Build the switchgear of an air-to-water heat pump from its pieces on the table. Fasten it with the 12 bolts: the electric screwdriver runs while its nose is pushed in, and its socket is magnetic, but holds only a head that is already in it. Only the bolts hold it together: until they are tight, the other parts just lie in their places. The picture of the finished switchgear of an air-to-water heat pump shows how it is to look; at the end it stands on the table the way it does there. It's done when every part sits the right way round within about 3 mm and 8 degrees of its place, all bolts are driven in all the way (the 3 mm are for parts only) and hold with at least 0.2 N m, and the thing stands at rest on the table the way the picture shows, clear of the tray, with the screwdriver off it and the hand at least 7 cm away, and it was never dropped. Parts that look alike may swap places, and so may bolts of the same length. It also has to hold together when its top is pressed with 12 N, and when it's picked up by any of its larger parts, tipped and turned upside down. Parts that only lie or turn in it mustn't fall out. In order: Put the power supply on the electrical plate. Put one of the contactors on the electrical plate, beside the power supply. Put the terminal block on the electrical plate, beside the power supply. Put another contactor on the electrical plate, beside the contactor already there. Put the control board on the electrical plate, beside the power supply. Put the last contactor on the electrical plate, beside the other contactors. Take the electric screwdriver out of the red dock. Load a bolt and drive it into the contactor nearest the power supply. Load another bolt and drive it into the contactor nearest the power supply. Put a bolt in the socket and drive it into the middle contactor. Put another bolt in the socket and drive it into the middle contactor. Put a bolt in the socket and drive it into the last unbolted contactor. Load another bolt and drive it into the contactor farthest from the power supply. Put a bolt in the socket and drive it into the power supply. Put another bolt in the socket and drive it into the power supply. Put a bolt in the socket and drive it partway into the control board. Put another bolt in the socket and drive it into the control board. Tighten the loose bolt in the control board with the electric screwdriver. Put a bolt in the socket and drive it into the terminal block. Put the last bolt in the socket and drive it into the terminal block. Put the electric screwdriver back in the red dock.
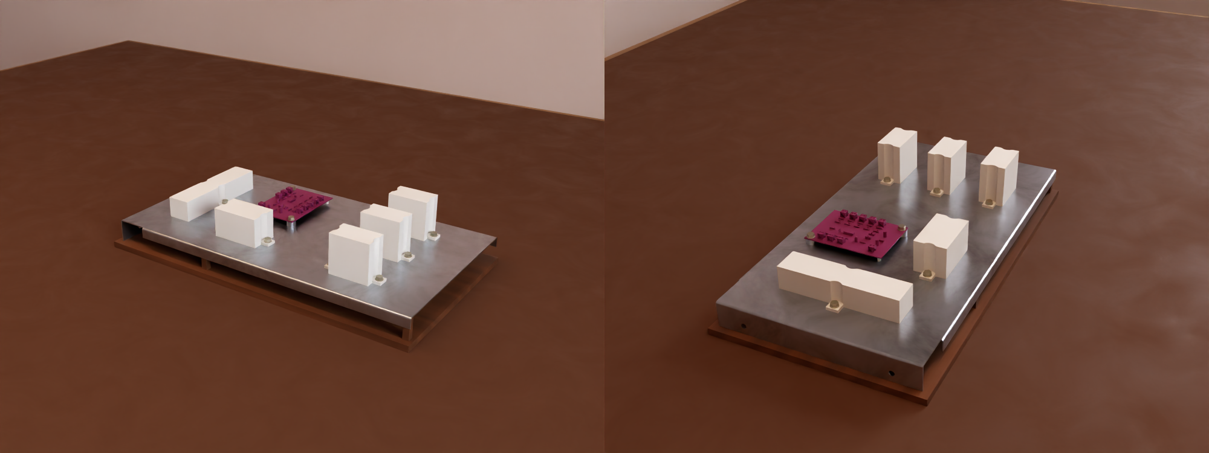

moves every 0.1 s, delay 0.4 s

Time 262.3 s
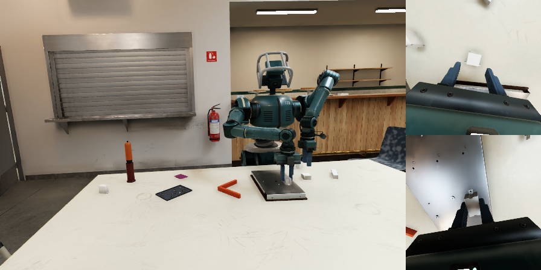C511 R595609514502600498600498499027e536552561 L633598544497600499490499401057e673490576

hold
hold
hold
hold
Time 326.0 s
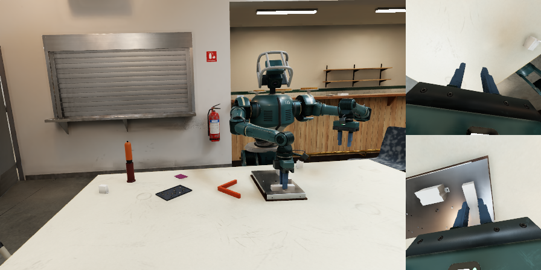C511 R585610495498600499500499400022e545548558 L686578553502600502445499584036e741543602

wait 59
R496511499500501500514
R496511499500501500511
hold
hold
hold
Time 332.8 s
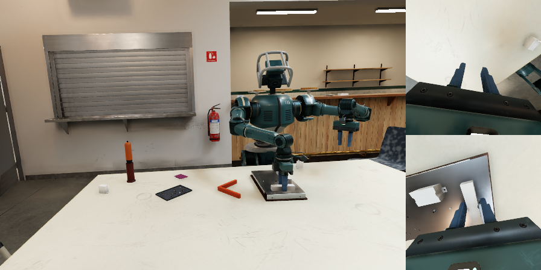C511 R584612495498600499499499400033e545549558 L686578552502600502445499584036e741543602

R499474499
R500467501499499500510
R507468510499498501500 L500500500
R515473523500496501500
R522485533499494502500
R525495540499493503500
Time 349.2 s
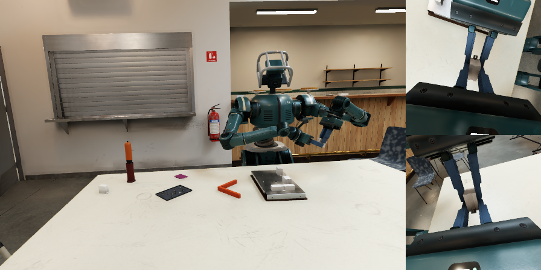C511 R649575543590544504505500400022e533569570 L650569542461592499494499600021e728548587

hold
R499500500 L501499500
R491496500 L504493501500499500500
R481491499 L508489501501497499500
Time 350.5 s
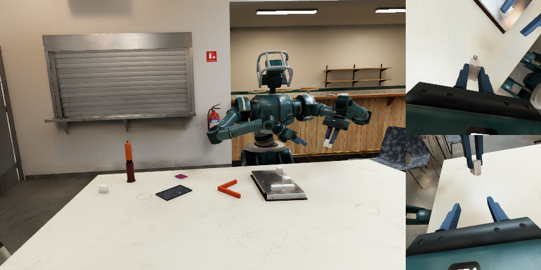C511 R625574548580560503511490401066e516562576 L661572544472596500451486586021e732546590

R452517520492488522500 L523517505505466491500
R451518520493488522500 L522516505504469491500
R450519521494488521500 L520515504503472492500
R450517521495488521500 L514512503501479494500
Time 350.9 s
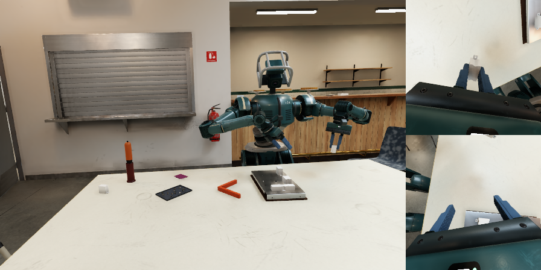C511 R605581556559580502528481406090e505555582 L671580546486599501415487551021e735546594

R451516520496488521500 L509508502500486496500
R453515519497488520500 L505504501500493497500
R457513517498488518500 L501501500500497499500
R467510513498491515500
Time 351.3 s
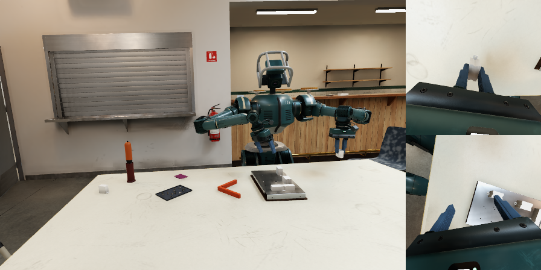C511 R584589564533594500549483414090e497549589 L680587548497600503401496509021e737546597

R479506509499494510500
R491503504500497505500
R497501502
hold
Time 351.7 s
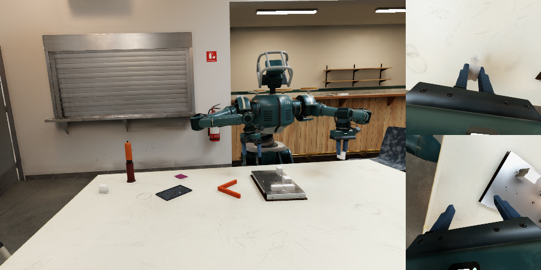C511 R565594571506600498566494425090e492546597 L681588549500600502400500500021e737547597

R500500500
hold
hold
B500498500
B500495500
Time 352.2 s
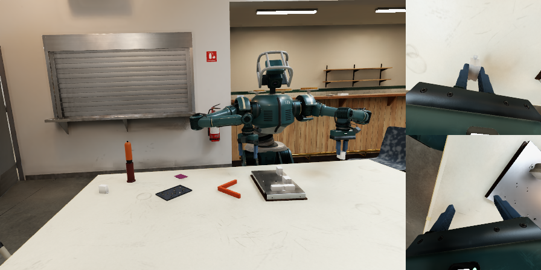C511 R561596573500600498569498427090e491546599 L681588549499600502400499500021e737547597

B500491500
B500487500
B500484500
B500481500
B500478500
B500475500
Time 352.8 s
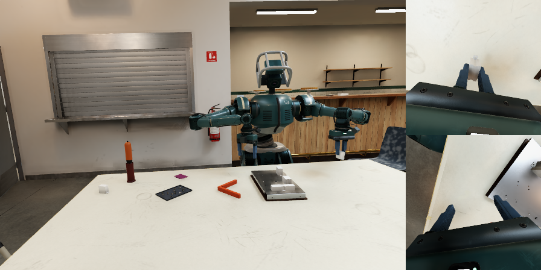C511 R559596573500600498569499427090e489546599 L679588549499600502400499500021e735547597

B500472500
B500470500
B501468500
B501466500
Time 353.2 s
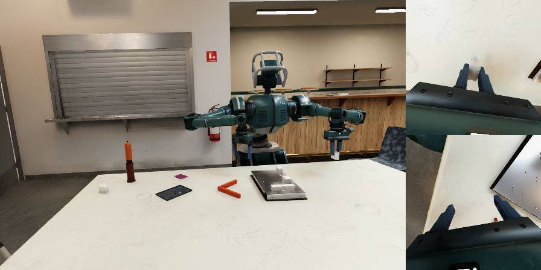C511 R552596572500600498569498427090e481546598 L672588548499600502400499500021e728547597

B500464500
B500462499
B500462499
B500461500
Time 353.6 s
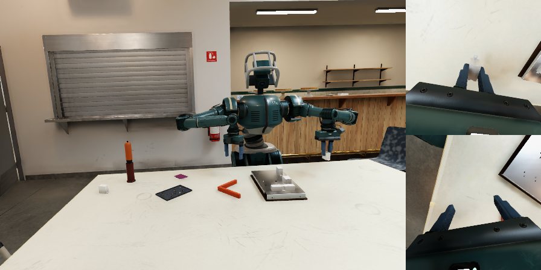C511 R539596572500600498569498427090e468546598 L659588548499600502400499500021e715547596

B500460500
B501460500
B501460500
L501500500 B500461500
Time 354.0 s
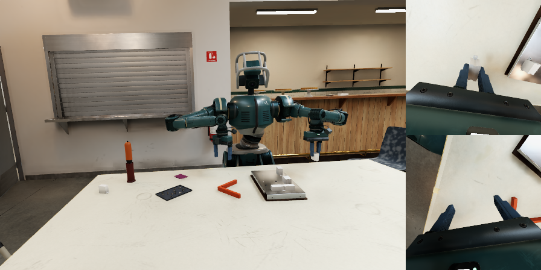C511 R523596571500600498569498427090e453546597 L643588546500600502400500500021e699547595

B500461500
B500462500
B500463500
B500465500
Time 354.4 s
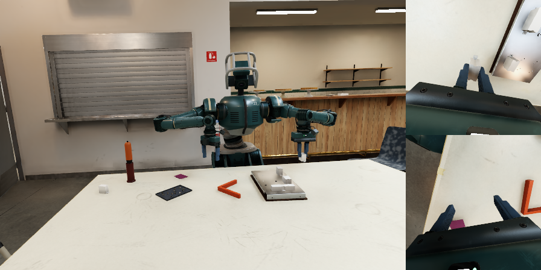C511 R506596569500600498569498427090e435546596 L626588545499600502400499500021e682547594

B500467500
B500469500
B501471500
B501473500
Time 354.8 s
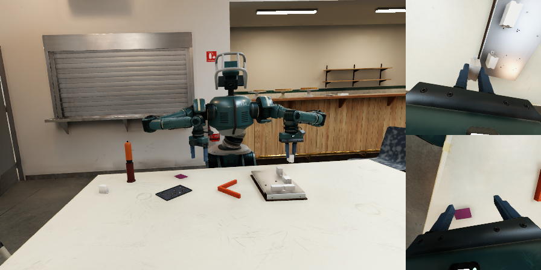C511 R490596569500600498569498427090e419546595 L610588544500600502400500500021e666547593

B500476500
B500479499
B500482499
B500485500
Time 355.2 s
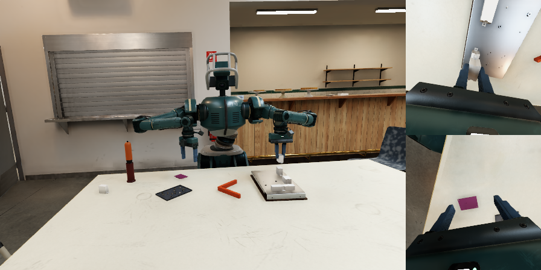C511 R476596568500600498569498427090e406546594 L597588544500600502400500500021e653547592

B500489500
B500492500
hold
hold
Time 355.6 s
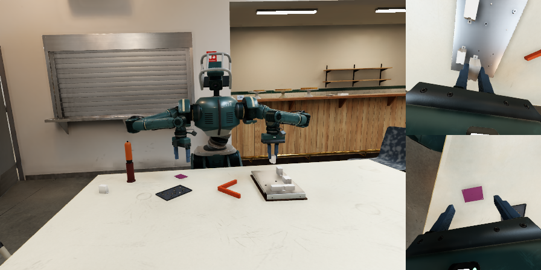C511 R467596567500600498568498427090e396546593 L587588543500600502400500500021e643547591

hold
hold
hold
hold
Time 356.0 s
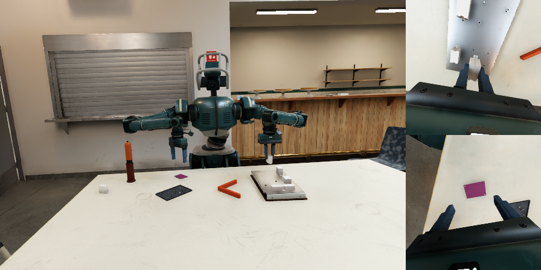C511 R463596567500600498568498427090e393546593 L584588543500600502400500500021e640547591

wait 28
L502507500
L504517501
L504524500
L502527500
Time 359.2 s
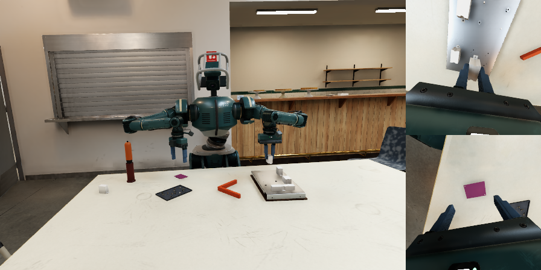C511 R464596567500600498568498427090e393546593 L584588543499600502400499500021e640547591

L500525500
L500520500
L500512500
L500505500
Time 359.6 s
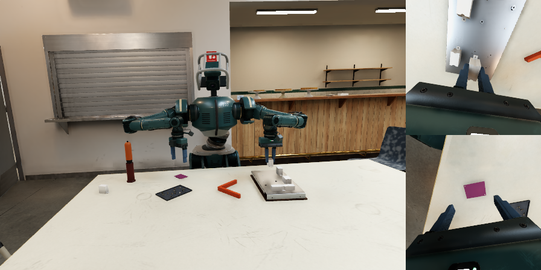C511 R464596567500600498568498427090e393546593 L585594543499600503400499500021e640549593

hold
hold
hold
hold
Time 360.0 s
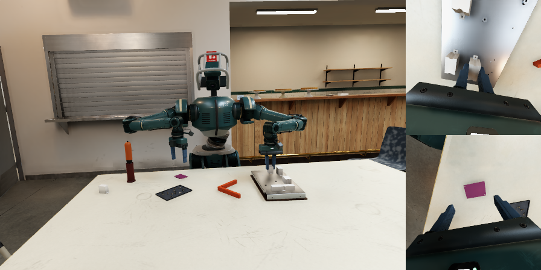C511 R464596567500600498568498427090e393546593 L585603543499600502400499500021e640552593

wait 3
L499502500
L499504501
L499506501
L500505501
L500503499
L500502498
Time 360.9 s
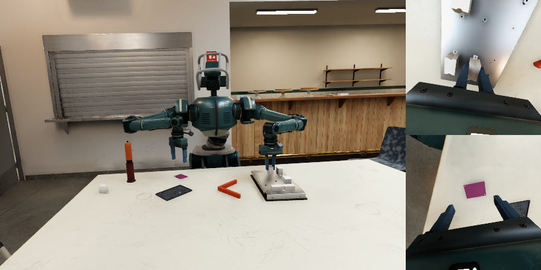C511 R464596567500600498568498427090e393546593 L585603543499600502400499500021e640552593

hold
L502501500
L502501501
L501501502
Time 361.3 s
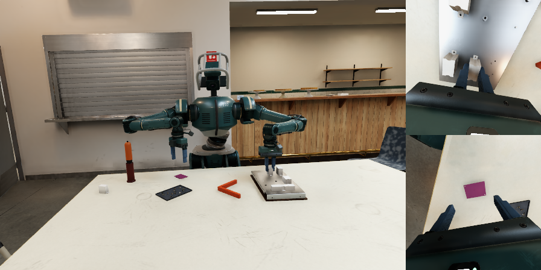C511 R464596567500600498568498427090e393546593 L585605543500600502400500500021e640553594

L499501501
L498501501
L499502500
L500503500500501500500
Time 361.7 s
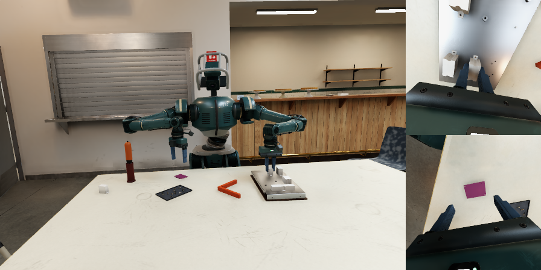C511 R463596567500600498568498427090e393546593 L585605543499600502400499500021e640553594

hold
hold
hold
hold
hold
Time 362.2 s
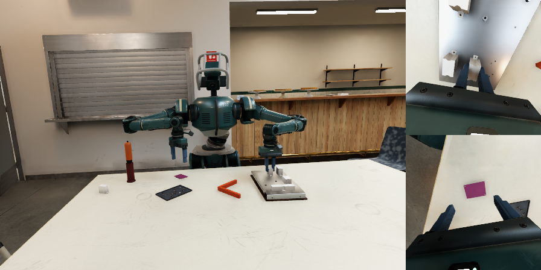C511 R464596567500600498568498427090e393546593 L585605543500600502400500500021e640553594

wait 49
R500503499 L500503500500500500515
R501510499 L500503500500500500511
R501519499500501500500
R502527499500502500500
R502532498500502500500 L500497500
R503533498500502500500 L500492500
R503530499 L500485500
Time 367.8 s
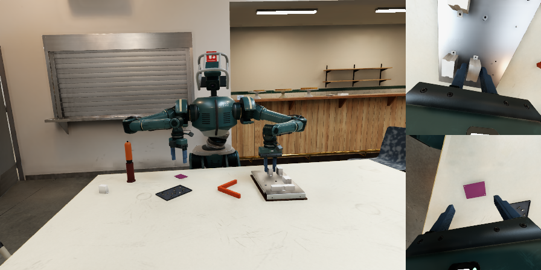C511 R464597567500600498568498427090e393546593 L585606543500600502400500501032e640553594

R502524499 L500480501
R500518500 L500477501
R499514500 L500473499
R499509500 L500474499
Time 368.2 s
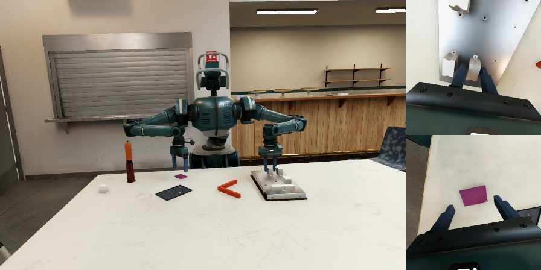C511 R465610566500600498566499425090e394551593 L585605543500600502400500501032e640553594

L499478500
R500501500 L500485500
hold
L500499500
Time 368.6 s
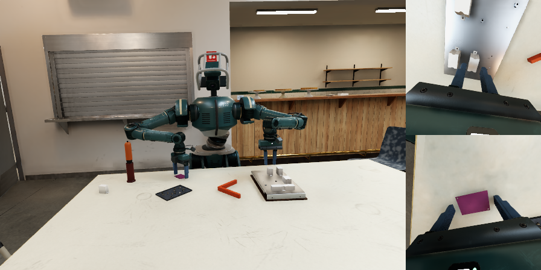C511 R465619566500600498566499425090e395555593 L585595543500600502400500501032e640549593

R500500500500501500475
hold
R500500500500500500500
hold
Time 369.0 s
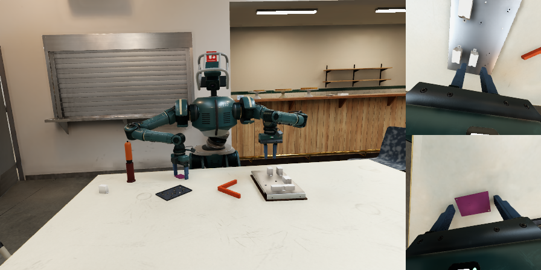C511 R465620566500600498566499425090e395555593 L585588543500600502400500501032e640547592

hold
hold
R500500500500500500495
hold
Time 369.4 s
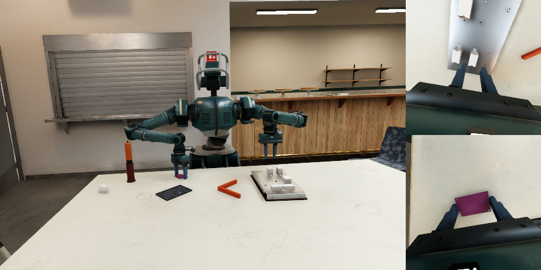C511 R465620566500600498566499425070e395555593 L585588543500600502400500501032e640547592

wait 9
L500500500500500500538
R500492499 L494499499500500503500
R500481498 L486496498500500508500
R501469498 L474494498500499516500
R501462499500501498500 L463493498499499523500
R507460494501504490500 L454493497499499527500
R515460487502508480500 L447490496499499531500e499511503
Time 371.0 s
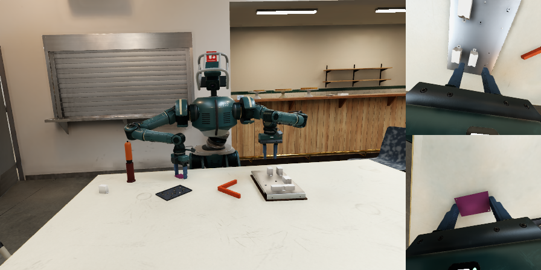C511 R465619566500600498566499425069e395555593 L584588543498600502400498501045e640547592

R521467481504512472500 L445489494499499533500
R525474477506514467500 L445487493499499533500
R527477475508514464500 L444487494499499533500
R527478473509513463500 L445486494500499534500
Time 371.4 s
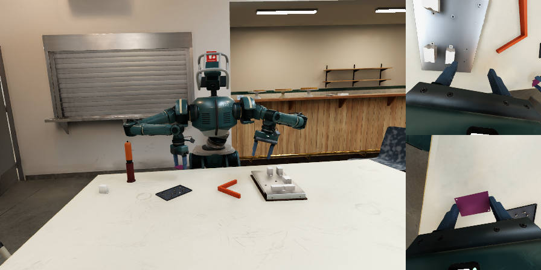C511 R466603565506600498564495423069e393549594 L570586542469595501405469500070e640550592

R525479473511512464500 L448485493500499533500
R523479473513512464500 L448484493500499533500
R522478473514510463500e505516494 L449484494499499533500
R520477474515508464500 L453484496499499532500
